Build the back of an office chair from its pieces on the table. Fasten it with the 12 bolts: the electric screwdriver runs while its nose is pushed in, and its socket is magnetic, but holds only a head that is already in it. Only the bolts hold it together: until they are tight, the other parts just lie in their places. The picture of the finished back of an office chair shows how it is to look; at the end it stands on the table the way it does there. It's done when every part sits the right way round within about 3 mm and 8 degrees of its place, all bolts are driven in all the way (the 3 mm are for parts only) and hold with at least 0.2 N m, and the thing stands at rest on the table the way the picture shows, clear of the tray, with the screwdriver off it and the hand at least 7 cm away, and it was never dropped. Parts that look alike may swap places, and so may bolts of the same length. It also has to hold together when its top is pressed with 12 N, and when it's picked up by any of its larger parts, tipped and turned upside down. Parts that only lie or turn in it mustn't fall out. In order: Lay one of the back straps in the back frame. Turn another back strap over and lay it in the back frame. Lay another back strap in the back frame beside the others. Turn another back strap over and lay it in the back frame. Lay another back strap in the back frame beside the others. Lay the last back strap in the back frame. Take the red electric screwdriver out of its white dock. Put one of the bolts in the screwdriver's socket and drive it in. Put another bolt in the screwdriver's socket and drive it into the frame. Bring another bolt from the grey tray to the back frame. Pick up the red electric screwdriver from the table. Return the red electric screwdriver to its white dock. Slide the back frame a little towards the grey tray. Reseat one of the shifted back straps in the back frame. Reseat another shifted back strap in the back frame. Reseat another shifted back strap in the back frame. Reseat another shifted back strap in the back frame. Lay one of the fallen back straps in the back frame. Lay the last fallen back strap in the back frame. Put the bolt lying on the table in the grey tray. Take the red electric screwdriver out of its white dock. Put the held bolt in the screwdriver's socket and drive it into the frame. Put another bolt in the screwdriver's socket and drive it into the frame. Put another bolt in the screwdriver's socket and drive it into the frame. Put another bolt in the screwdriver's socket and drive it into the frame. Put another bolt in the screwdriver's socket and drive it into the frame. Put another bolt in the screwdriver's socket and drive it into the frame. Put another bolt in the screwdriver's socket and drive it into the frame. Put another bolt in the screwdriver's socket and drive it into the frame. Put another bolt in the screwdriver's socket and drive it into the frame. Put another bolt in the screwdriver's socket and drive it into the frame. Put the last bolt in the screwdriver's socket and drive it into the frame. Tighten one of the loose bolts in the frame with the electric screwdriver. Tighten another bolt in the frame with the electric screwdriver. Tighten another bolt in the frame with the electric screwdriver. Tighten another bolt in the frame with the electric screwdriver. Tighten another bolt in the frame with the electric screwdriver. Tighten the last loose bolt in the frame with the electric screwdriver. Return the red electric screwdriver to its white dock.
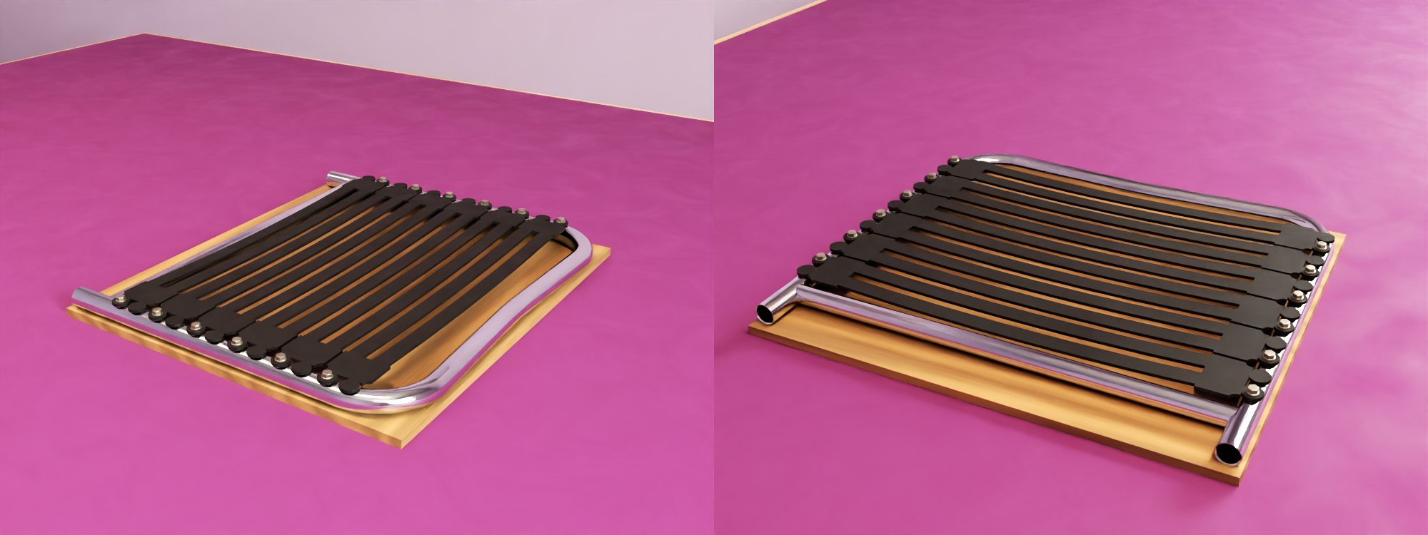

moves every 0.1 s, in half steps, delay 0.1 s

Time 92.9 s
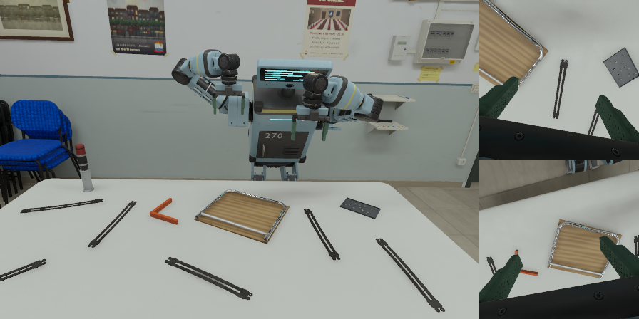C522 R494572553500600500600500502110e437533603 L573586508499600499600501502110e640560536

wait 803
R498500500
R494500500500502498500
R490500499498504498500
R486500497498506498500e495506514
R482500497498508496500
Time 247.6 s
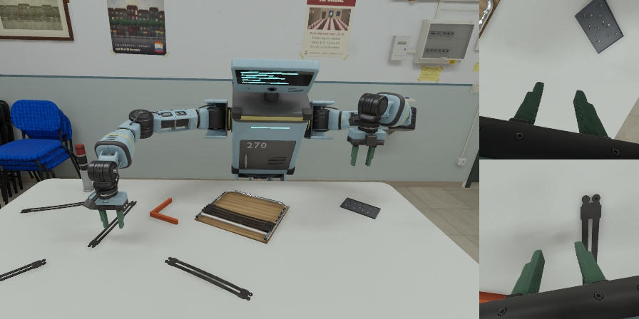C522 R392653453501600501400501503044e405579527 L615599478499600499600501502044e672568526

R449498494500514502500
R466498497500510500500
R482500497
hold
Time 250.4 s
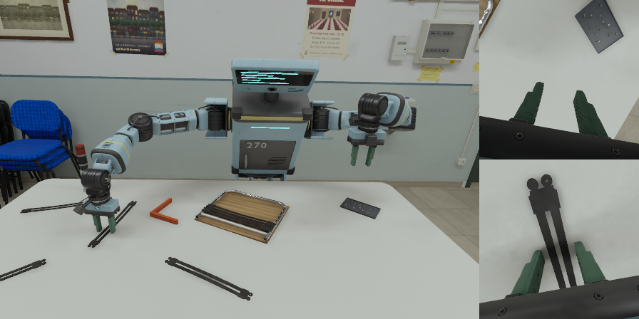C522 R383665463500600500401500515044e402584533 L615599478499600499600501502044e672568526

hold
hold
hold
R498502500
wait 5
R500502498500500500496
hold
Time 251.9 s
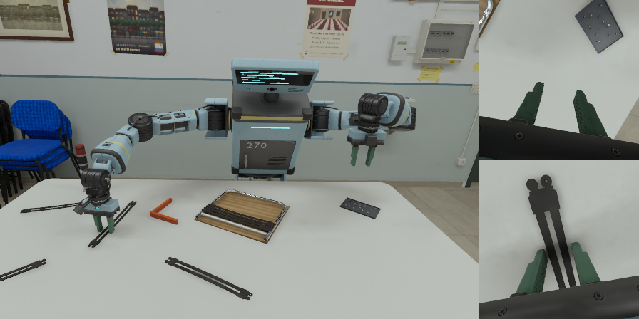C522 R382665463500600500401500515036e402584533 L615599478499600499600501502044e672568526

R500502500500500500496
hold
R500502500500500500496
hold
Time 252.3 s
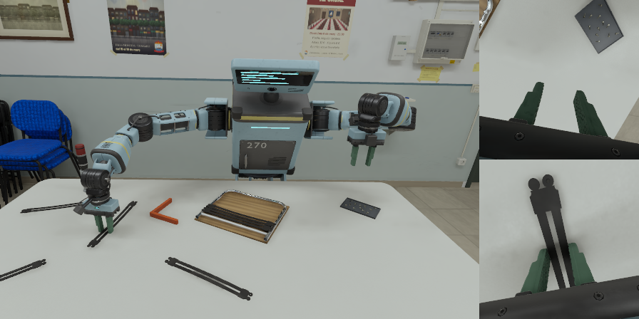C522 R382665463500600500401500515028e402584533 L615599478499600499600501502044e672568526

hold
R500502500500500500506
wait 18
R500500500500500500490
R502494500
R510486501500498500500
R524478502500494500500
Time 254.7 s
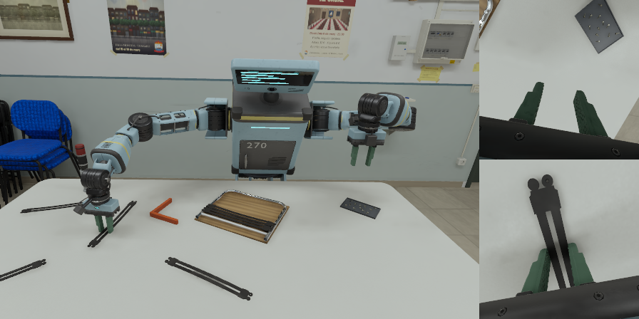C522 R383664463500600500401500515027e402584533 L615599478499600499600501502044e672568526

R542472503498490500500
R563470507498486500500
R581470512500482500500
R591472513500478502500
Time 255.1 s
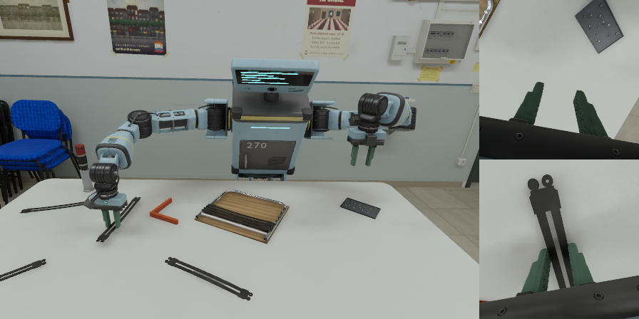C522 R392659463500600499400500507027e399582538 L615599478499600499600501502044e672568526

R595476510498478502500e497486510
R597478508498478500500
R599482506500476500500
R599488508500476500500
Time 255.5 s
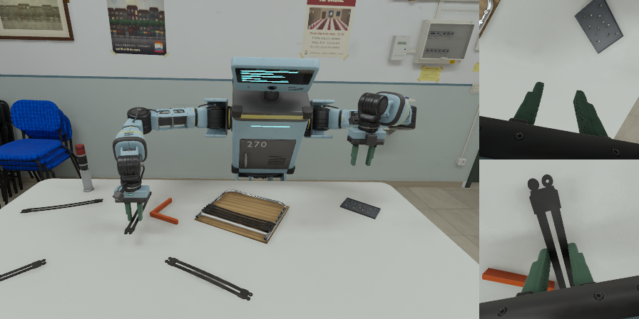C522 R413653466498600497400498490027e398579541 L615599478499600499600501502044e672567526

R599490508498478500500
R597496512498478502500e512490473
R599500510498478502500 Le498506496
R601500508500478502500e521488456
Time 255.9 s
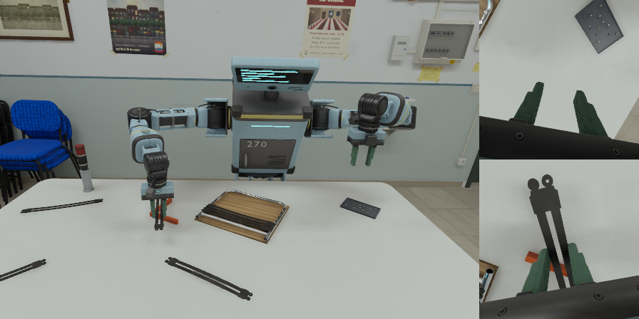C522 R435651468497600496404496473027e400578536 L615599478499600499600501502044e672566526

R601500510500478502500 Le498506498
R603496510498476502500e532482445
R600504516500476502500 Le498508498
R601496506498478500500e543480438
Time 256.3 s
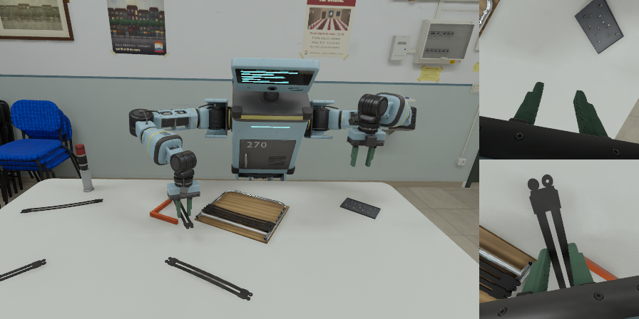C522 R457651471496600495410494457027e406577526 L615600478499600499600501502044e672567526

R595506510500478502500
R597494504498478502500
R595502512500478502500e561494437
R597498512498476502500
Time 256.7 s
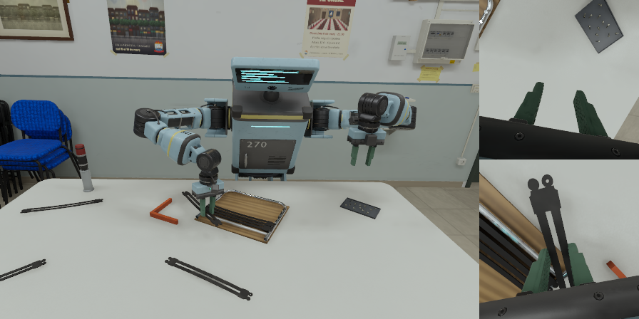C522 R479651473495600493419492442027e417574512 L615599478499600499600501502044e672567526

R599498512498476504500
R599496510498478502500
R599498510500478502500e584492449
R597500512500478504500 Le500500500
